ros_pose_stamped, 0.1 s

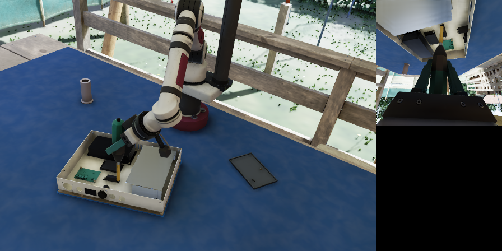R 426 24 143, 3 -66 -75, 100 1 3, 34. Camera 969 546 768, -71 -39 -58, -54 84 9
pose: {position: {x: 0.4260, y: 0.0241, z: 0.1430}, orientation: {x: 0.662, y: 0.661, z: -0.237, w: 0.260}}
gripper: {position: 0.0338}

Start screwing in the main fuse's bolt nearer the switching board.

pose: {position: {x: 0.4333, y: 0.0256, z: 0.1440}, orientation: {x: 0.659, y: 0.665, z: -0.246, w: 0.250}}
gripper: {position: 0.0000}
